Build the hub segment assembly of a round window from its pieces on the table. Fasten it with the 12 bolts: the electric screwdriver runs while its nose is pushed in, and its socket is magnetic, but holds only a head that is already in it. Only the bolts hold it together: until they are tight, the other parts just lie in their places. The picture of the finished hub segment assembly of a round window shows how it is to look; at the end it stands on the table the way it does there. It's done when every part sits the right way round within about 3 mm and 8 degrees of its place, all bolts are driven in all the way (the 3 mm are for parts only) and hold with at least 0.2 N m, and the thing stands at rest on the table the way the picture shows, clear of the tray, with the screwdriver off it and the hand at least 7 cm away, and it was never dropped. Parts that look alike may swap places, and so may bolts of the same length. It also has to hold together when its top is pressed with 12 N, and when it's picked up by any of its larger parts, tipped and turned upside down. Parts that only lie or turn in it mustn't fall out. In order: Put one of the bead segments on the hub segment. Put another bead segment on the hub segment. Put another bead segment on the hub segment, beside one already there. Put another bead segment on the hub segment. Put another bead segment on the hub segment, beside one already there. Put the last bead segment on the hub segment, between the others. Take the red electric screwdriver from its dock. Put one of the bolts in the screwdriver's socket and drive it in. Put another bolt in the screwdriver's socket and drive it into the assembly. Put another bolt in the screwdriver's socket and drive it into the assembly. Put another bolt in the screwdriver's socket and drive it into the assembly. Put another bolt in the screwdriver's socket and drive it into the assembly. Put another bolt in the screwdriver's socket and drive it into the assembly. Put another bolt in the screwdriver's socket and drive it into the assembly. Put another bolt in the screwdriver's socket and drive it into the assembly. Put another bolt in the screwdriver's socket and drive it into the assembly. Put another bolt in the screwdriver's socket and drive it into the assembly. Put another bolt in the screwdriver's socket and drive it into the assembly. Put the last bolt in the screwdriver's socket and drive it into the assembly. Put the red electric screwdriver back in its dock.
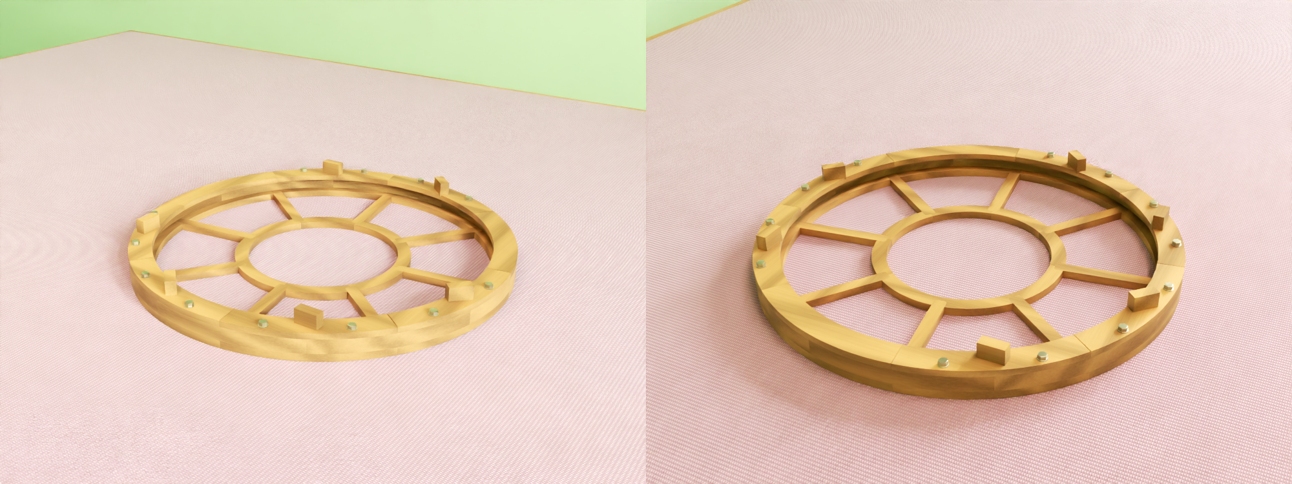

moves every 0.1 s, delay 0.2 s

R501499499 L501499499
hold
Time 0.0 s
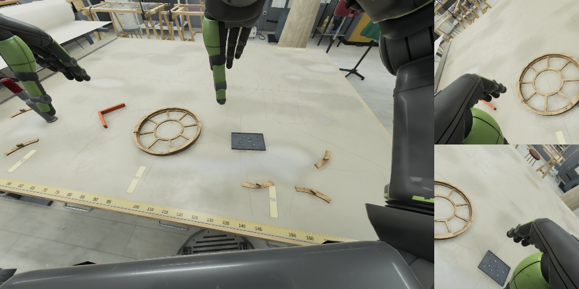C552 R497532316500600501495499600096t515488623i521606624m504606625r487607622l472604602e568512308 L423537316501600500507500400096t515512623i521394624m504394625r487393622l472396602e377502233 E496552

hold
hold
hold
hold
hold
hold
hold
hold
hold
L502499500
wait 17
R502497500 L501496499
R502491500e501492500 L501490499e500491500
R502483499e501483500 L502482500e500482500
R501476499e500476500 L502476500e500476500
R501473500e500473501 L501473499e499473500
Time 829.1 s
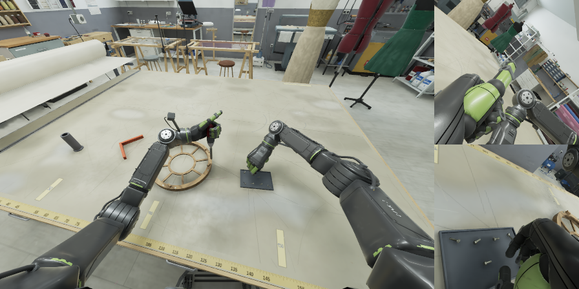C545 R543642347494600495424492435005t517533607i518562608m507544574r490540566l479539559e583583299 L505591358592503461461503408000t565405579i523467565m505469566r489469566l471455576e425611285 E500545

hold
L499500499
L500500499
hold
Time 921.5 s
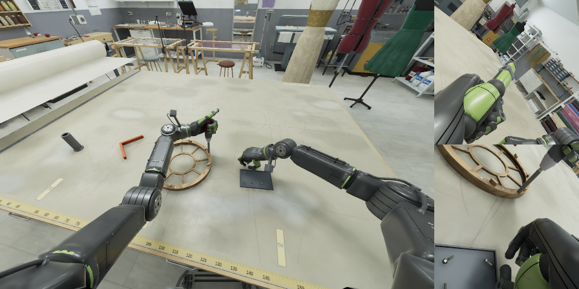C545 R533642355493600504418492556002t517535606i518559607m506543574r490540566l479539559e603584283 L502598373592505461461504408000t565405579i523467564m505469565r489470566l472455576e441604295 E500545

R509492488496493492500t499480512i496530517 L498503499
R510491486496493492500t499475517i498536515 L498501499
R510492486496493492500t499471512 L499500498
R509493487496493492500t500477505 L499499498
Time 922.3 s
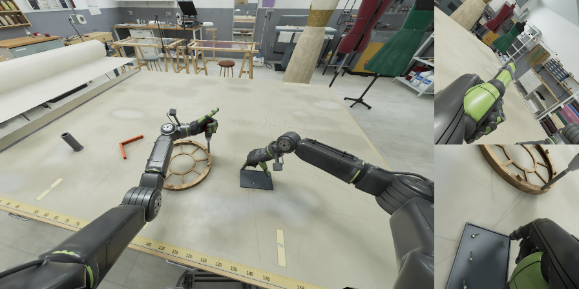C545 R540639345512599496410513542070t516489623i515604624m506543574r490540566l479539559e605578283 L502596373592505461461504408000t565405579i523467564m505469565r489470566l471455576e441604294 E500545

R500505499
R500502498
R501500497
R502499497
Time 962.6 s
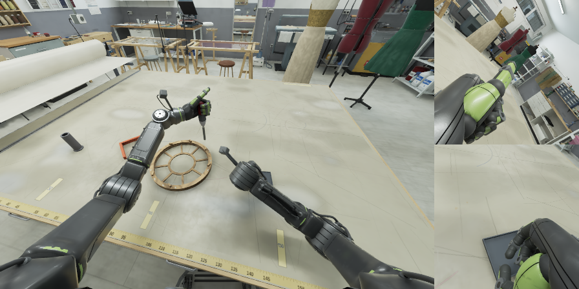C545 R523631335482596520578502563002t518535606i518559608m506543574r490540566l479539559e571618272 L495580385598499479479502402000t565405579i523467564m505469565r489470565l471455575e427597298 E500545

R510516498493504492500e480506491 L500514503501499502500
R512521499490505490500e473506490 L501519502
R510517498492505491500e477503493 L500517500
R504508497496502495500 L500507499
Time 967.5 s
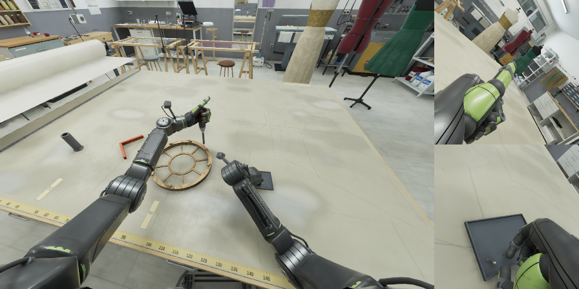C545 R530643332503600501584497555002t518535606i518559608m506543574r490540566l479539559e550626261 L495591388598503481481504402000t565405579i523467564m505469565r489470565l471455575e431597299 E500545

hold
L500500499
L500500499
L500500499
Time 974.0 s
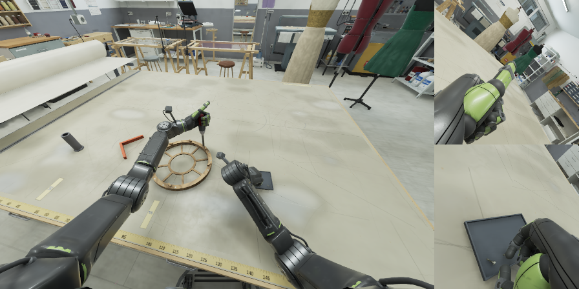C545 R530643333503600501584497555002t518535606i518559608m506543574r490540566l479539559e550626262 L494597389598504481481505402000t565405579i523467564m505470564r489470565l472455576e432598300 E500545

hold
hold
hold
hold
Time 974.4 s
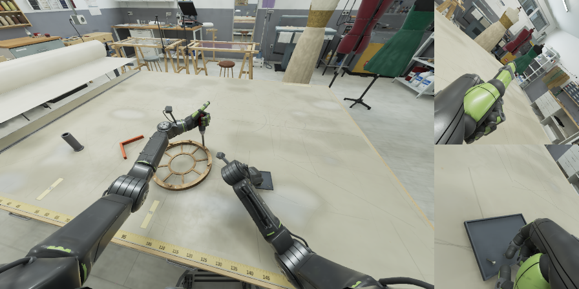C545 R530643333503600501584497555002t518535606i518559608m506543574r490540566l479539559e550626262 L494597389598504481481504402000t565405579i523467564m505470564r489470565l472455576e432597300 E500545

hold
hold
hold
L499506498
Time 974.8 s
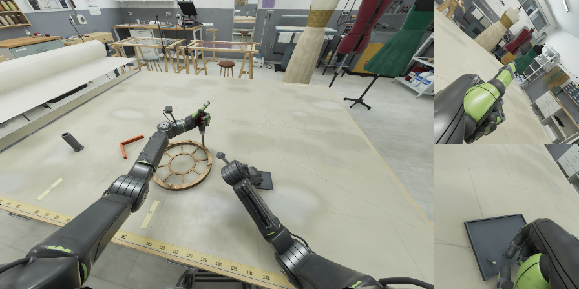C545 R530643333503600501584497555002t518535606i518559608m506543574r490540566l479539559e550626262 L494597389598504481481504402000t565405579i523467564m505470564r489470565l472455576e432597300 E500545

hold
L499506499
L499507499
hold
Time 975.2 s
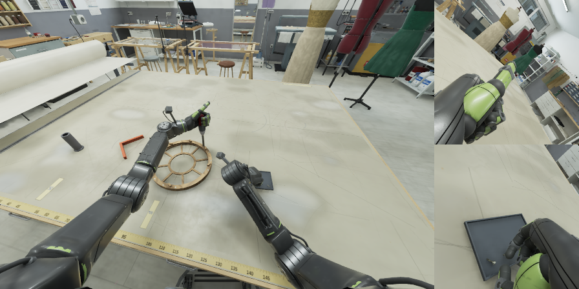C545 R530643333503600501584497555002t518535606i518559608m506543574r490540566l479539559e550626262 L494597389598504481481505402000t565405579i523467564m505470564r489470565l472455576e432598300 E500545

hold
hold
hold
hold
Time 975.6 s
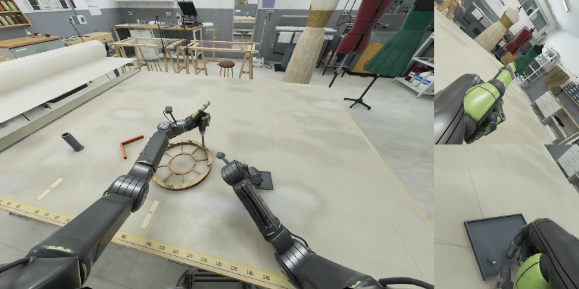C545 R530643333503600501584497555002t518535606i518559608m506543574r490540566l479539559e550626262 L494597389598504481481504402000t565405579i523467564m505470564r489470565l472455576e433597300 E500545

hold
hold
hold
hold
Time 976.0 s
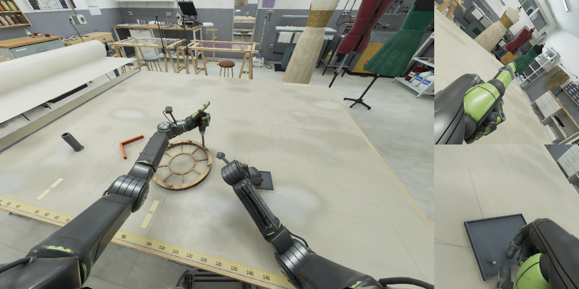C545 R530643333503600501584497555002t518535606i518559608m506543574r490540566l479539559e550626262 L494597389598504481481504402000t565405579i523467564m505470564r489470565l472455576e433597300 E500545

hold
L499506498
hold
L499506499
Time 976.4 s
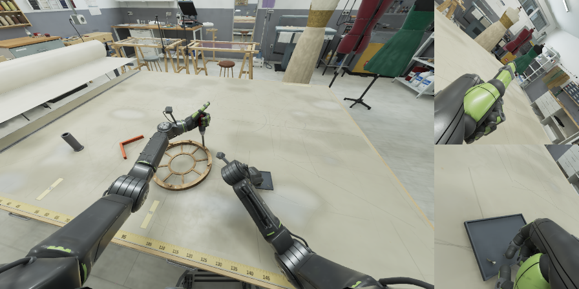C545 R530643333503600501584497555002t518535606i518559608m506543574r490540566l479539559e550626262 L494597389598504481481504402000t565405579i523467564m505470564r489470565l472455576e433598300 E500545

hold
L500507498
hold
hold
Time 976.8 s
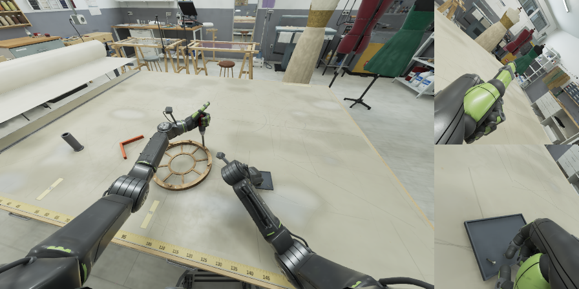C545 R530643333503600501584497555002t518535606i518559608m506543574r490540566l479539559e550626262 L494597389598504482482505402000t565405579i523467564m505470564r489470565l472455576e433598300 E500545

hold
hold
hold
Le537507497
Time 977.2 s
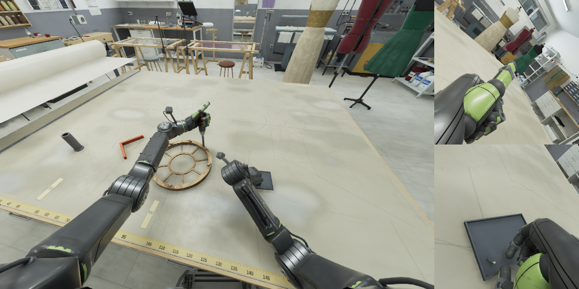C545 R530643333503600501584497555002t518535606i518559608m506543574r490540566l479539559e550626262 L494597389598504482481505402000t565405579i523467564m505470564r489470565l472455576e433597300 E500545

hold
hold
hold
hold
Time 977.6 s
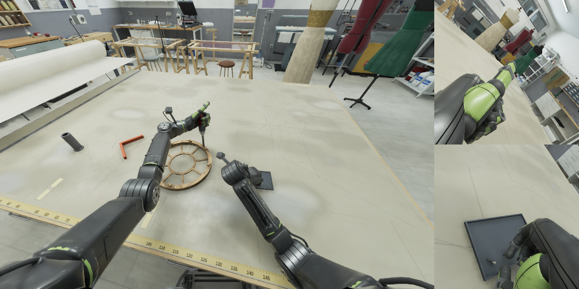C545 R530643333503600501584497555002t518535606i518559608m506543574r490540566l479539559e550626262 L494597389598504482482504402000t565405579i523467564m505470564r489470565l472455576e442599299 E500545

hold
hold
hold
hold
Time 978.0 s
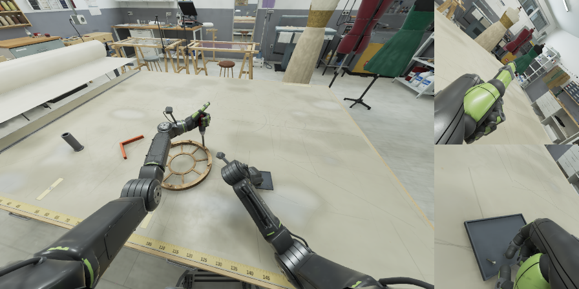C545 R530643333503600501584497555002t518535606i518559608m506543574r490540566l479539559e550626262 L494598389598504482481505402000t565405579i523467564m505470564r489470565l472455576e442599299 E500545

hold
hold
hold
hold
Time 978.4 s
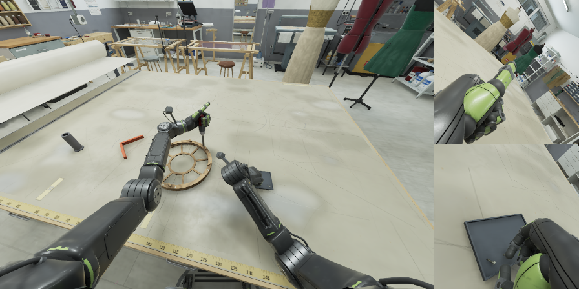C545 R530643333503600501584497555002t518535606i518559608m506543574r490540566l479539559e550626262 L494598389598504482481505402000t565405579i523467564m505470564r489470565l472455576e442599299 E500545

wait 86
Rt500499500i500501500
R503496504501499499500t498487500i498513500 L499505498
R508492511503496497500t498479505i497524508 L499503498
R511490515503494496500t498480513i496531517 L499502499
R511489515503494496500t499474517i499532515 L499501499
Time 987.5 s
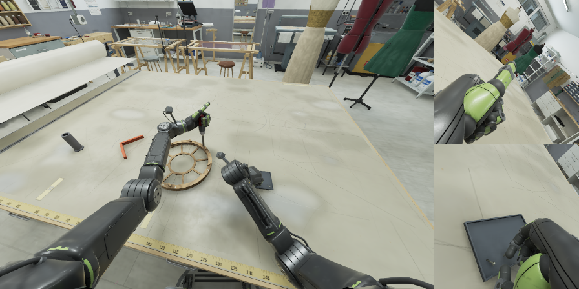C545 R531642335504600502583495556012t517528607i517566608m506543574r490540566l479539559e552625263 L494597389598504482481504402000t565405579i523467564m505470564r489470565l472455576e442599299 E500545

R510490514504494497500t501471511 L499499498
R508493512504493497500t500479504i501510500 L499499498
R506500509503495497500t499490499i500503499 L499499498
R504509505t499496499i500503499
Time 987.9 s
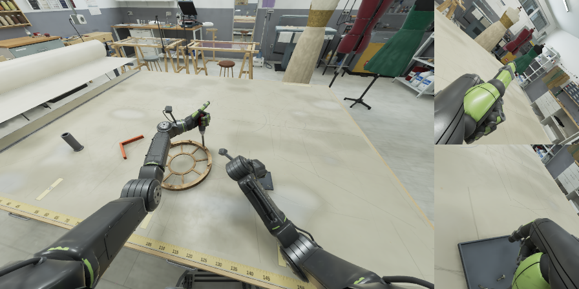C545 R536638340509599507578489562058t516499624i515602625m506543574r490540566l479539559e555624265 L494597389598504482481504402000t565405579i523467564m505470564r489470565l472455576e442599299 E500545

R502512502
R500509500
R500505499
R501502499
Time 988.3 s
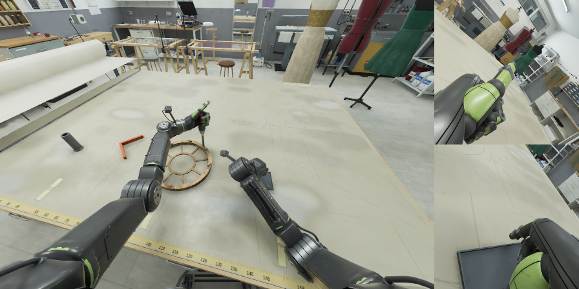C545 R538641343511599510574485565072t515488623i515606624m506543574r490540566l479539559e558624265 L494596389598503481481504402000t565405579i523467564m505470564r489470565l472455576e442599298 E500545

R503500500
R504499501
R504499501
R503498501
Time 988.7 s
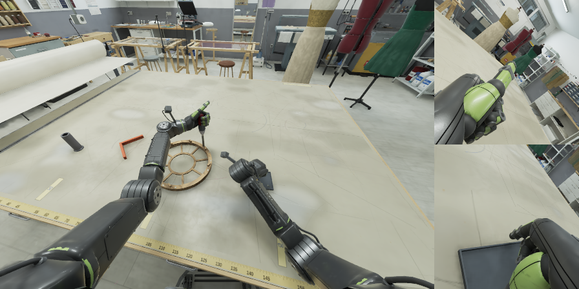C545 R538643344511599510575485565072t515487623i515606624m506543574r490540566l479539559e558625264 L494596389598503481481504402000t565405579i523467564m505470564r489470565l472455576e442599298 E500545

R503498501
R503498501
R502496500
R500492498t500501500i500499500
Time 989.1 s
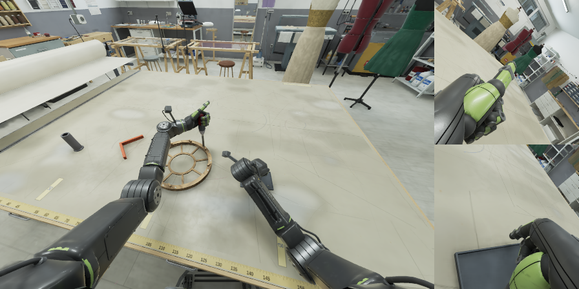C545 R540643344511599510574485565072t515487623i515606624m506543574r490540566l479539559e559624264 L494596389598503481481504402000t565405579i523467564m505470564r489470565l472455576e442599298 E500545

R499488497500497500500t500512502i500489502
R498485498500493500500t500513501
R497487498500486500500t500514499i500485496
R497493498500477500500t500511494i500488492e526498494
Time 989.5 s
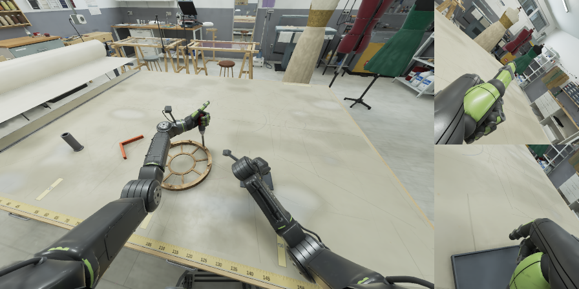C545 R540640344511599510573485566067t515490624i515602625m506543574r490540566l479539559e559624265 L494596389598503481481504402000t565405579i523467564m505470564r489470565l472455576e442599298 E500545

R498498497500471501500t500512487i500487485
R498499497499469501500t500511484i501489486
R496499498499469500500t501511488i501490491
R496499499499469500500t501512493i501490496
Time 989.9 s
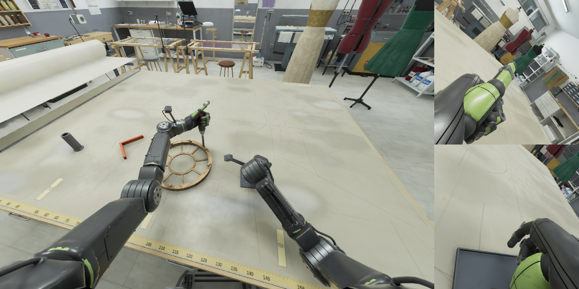C545 R539636343506599513544486589036t516511616i515581614m506543574r490540566l479539559e573623261 L494596389598503481481504402000t565405579i523467564m505470564r489470565l472455576e442599298 E500545

R496499498500470501500t501510498i501489499
R496499498500469501500t501511499i502488500
R496499498499469501500i501493500
R496499499499470501500i501495500
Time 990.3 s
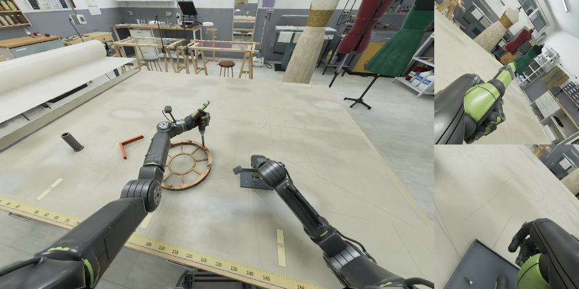C545 R537636343500599513498487599017t517524607i517568608m506543574r490540566l479539559e586618258 L494596389598503481481504402000t565405579i523467564m505470564r489470565l472455576e442599298 E500545

R495500498499470501500t500505500i500497500
R495499498500469500500t500497500i500498499
R496499499500469500500t500498499i501495498m500500499r500501499l500500499
R496500499499469500500t500501498i501493497m500500497r500500497l500500497
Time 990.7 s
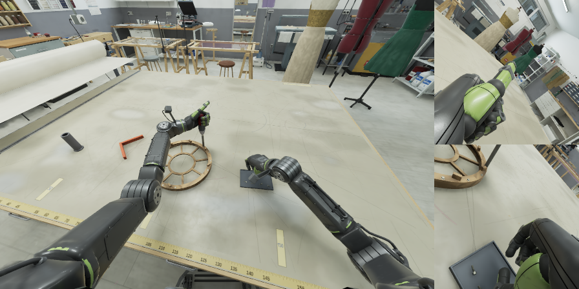C545 R535637342495599510459488590007t517531606i518562608m506543574r490540566l479539559e595611260 L494596389598503481481504402000t565405579i523467564m505470564r489470565l472455576e441599298 E500545

R496500499499470500500t500505498m500500497r500500497l501500497
R496500499499470500500m500500497r500500497
R495500499499469500500t500504499m500500497r500500497l501501498
R494500499500469500500t500501502i499506503m500500502r500500502l500500503
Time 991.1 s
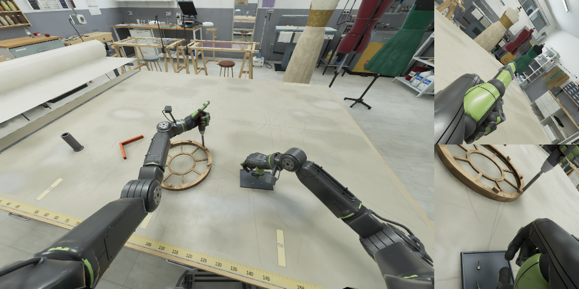C545 R533637342491599506419489558001t517533605i519555605m506543571r490540563l479539557e600602268 L494596389598503481481504402000t565405579i523467564m505470564r489470565l472455576e441599298 E500545

R494501498500469500500i499506503m500501504r500501504
R495503498500469499500t500499502l500500503
R495503498500470499500m500500502r500500502l500500501
R494503498500470499500m500500501
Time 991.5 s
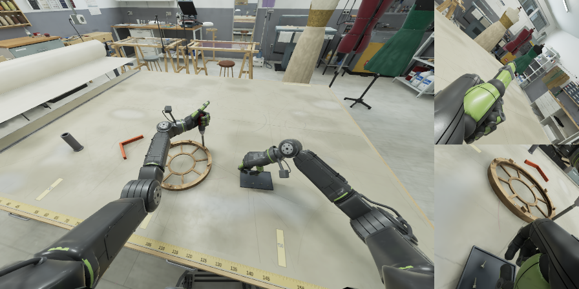C545 R531638341490599501402490520001t517535606i518559607m506543572r490540564l479539558e597600275 L494596389598503481481504402000t565405579i523467564m505470564r489470565l472455576e441599298 E500545

R495503499500469499500
R495503499501469499500
R495504499501470499500
R495504499500470499500
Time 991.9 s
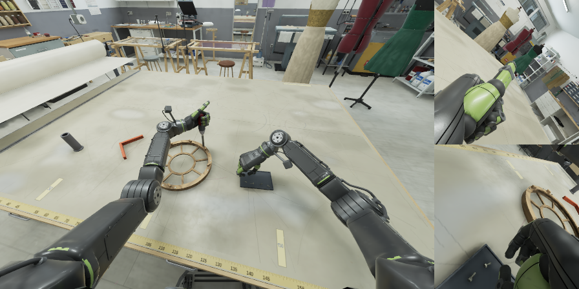C545 R529640341491600497404491473003t517534606i518560608m506544574r490540566l479539559e588597286 L494596389598503481481504402000t565405579i523467564m505470564r489470565l472455576e441599298 E500545

R495503498500473499500
R496502498500480500500
R498501499500488500500
hold
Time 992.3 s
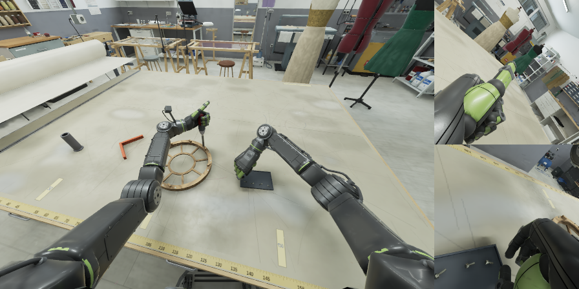C545 R527642340494600494428491432003t517534607i518560608m506544574r490540566l479539559e575593297 L494596389598503481481504402000t565405579i523467564m505470564r489470565l472455576e442600298 E500545

hold
hold
hold
hold
hold
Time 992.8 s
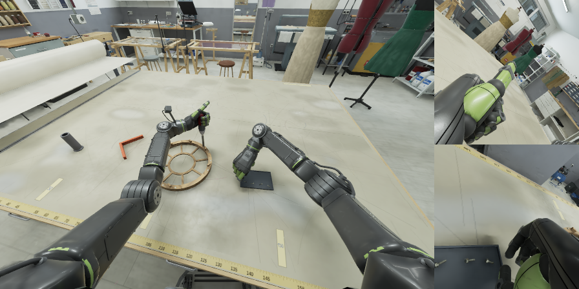C545 R527642341495600493432491427003t517534607i518560608m506544574r490540566l479539559e573592297 L494596389598503481481504402000t565405579i523467564m505470564r489470565l472455576e442600298 E500545

hold
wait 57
R500500498501499500500t500501499i500499499
R502505496501496500500t500501500i500499500
R504509493501494500500
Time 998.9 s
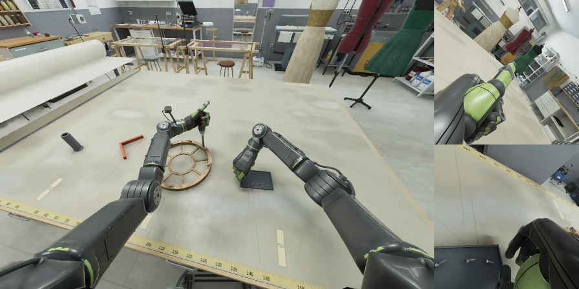C545 R527642341495600493433492427003t517534606i518560608m506544574r490540566l479539559e573592297 L494596389598503481481504402000t565405579i523467564m505470564r489470565l472455576e442600298 E500545

R503511493501493500500
R502510494500494500500
R501506496t500499500
R501503498
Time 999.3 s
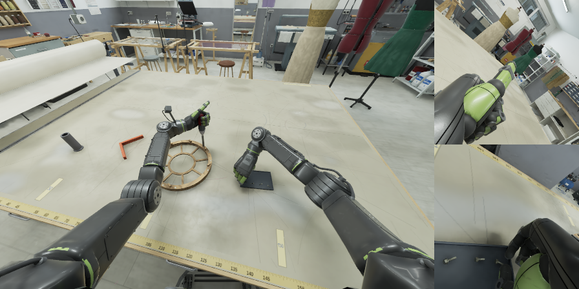C545 R528647338495600494439493421002t518535606i518560608m506544574r490540566l479539559e573593297 L494596389598503481481504402000t565405579i523467564m505470564r489470565l472455576e442600298 E500545

R500502499
R500502499
R500502499
R500502499
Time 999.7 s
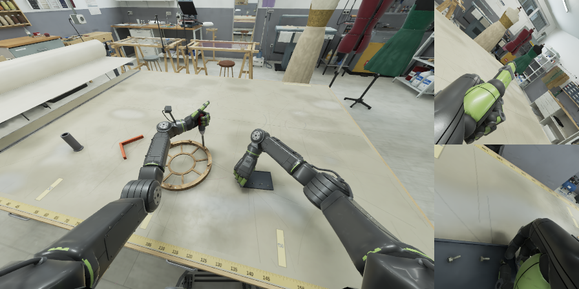C545 R528649338495600494440492420003t517534606i518560608m506544574r490540566l479539559e573594296 L494596389598503481481504402000t565405579i523467564m505470564r489470565l472455576e442600298 E500545

R499502499
R500503498t500500501
hold
Ri500499500
R500502498500500499500t500501500
Rt500503499i500496498m500500499r500500498l500500499
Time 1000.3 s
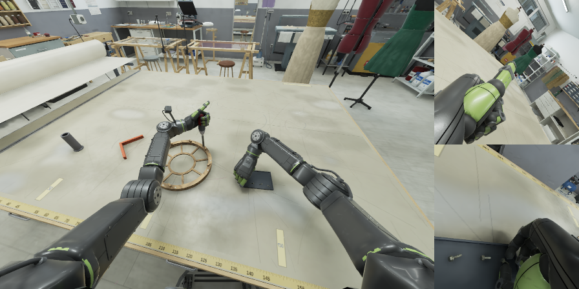C545 R529649338495600494441492420002t518535606i518559608m506544574r490540566l479539559e573594297 L494596389598503481481504402000t565405579i523467564m505470564r489470565l472455576e442600298 E500545

Rt501506498i501494497m500500497r500500497l500500497
R500502499
Rt501504499i501496499m500500497r500500497
Rt500503500m500500497r500500497l501501498
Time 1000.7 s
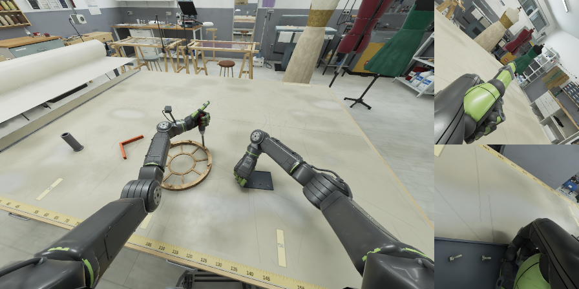C545 R529650338496600494441493420000t518539604i519554605m507544571r490540563l479539557e572594296 L494596389598503481481504402000t565405579i523467564m505470564r489470565l472455576e442599298 E500545

Ri500497500m500500497l501501498
R500499499t500503499i500496499m500500497r500500497l501501498
Rt500504499m500500497l500500498
R500498499i501496498m500500497r500501497l500500498
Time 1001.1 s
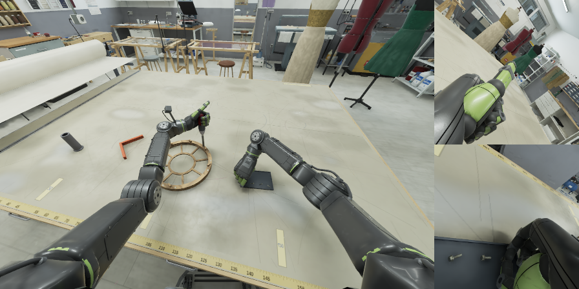C545 R529650338496600494441493420000t518540604i519554606m507544568r490540561l479540555e572594296 L494596389598503481481504402000t565405579i523467564m505470564r489470565l472455576e442600298 E500545

Ri501495498m500500497l500500498
R500498499t500503499i500496498l500501498
R500497499t500501500i500498499m500501500r499502499l500501499
Rm500501501r499501501l500501501
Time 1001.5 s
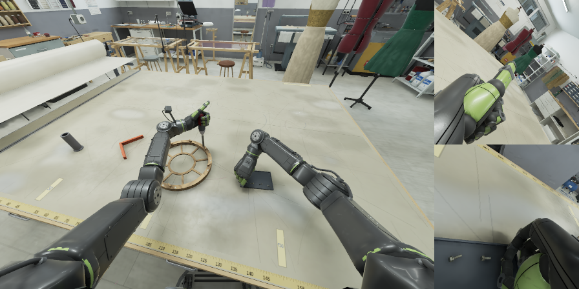C545 R529649338496600494440493420000t518541605i519553607m507544565r490541558l479540552e573594296 L494596389598503481481504402000t565405579i523467564m505470564r489470565l472455576e442599298 E500545

R499494499t501502500i501497499m500500502l500500502
R499489499m500500502r500500502
R500486499t500502499
R500486499t500503498i500496498
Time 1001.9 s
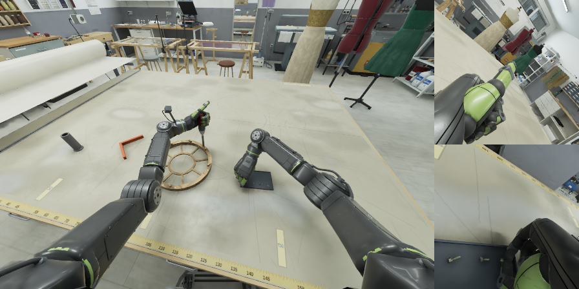C545 R529647338496600494441493420000t518540605i519553607m507544566r490542558l478541553e573594296 L494596389598503481481504402000t565405579i523467564m505470564r489470565l472455576e442600298 E500545

R499490500t500504498r500500499
Rt500505498i500495497m500500499l500500499
R500498499t501506497i501495497m500500498r500500498
Ri501494497m500500497r500501498l500501498
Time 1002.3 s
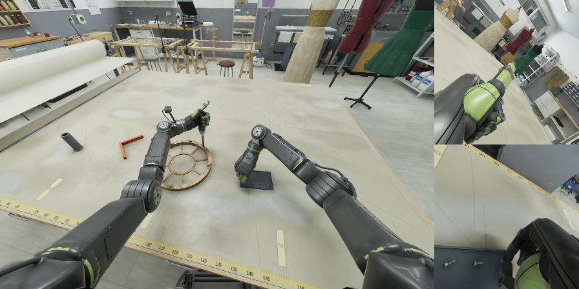C545 R529643338496600494440493420000t518540605i519553607m507544566r490542559l478541554e574593297 L494596389598503481481504402000t565405579i523467564m505470564r489470565l472455576e442600298 E500545

Rr500501498
Rm500501498
hold
Ri501494496
Rl500500499
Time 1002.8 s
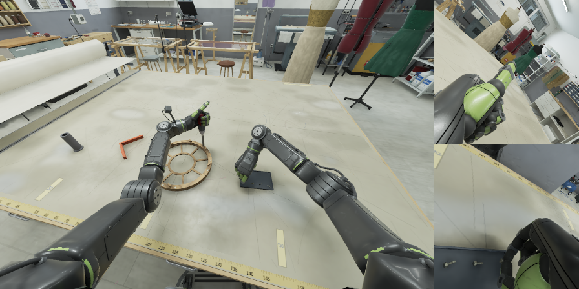C545 R529643338496600494440493420000t518540606i519553607m507545563r490543557l478542551e574593297 L494596389598503481481504402000t565405579i523467564m505470564r489470565l472455576e442600298 E500545

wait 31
R499499499 L499500497501500500500
R498497499499504498500 L494499487506500497500
R496495499498509496500 L488499477512500493500
R495493499497515494500 L485501473514500491500
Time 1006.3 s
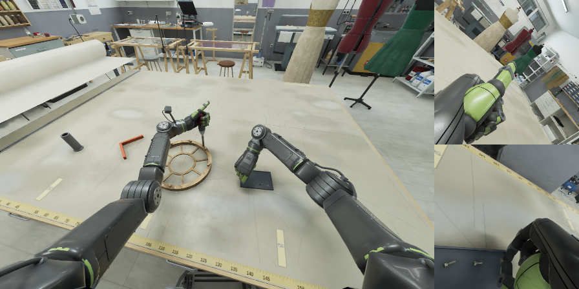C545 R529643338496600494440493421000t518540606i519553607m507545563r490543556l478542551e574593297 L494596388598503481481506402000t565405579i523467564m505470564r489470565l472455576e442600298 E500545

R494492499495520492500 L484503473515500491500
R494491499494521492500 L484505474515500491500
R494490499494521492500e503497501 L485506475514501491500e496512487
R494490500493521493500 L486508475514501491500
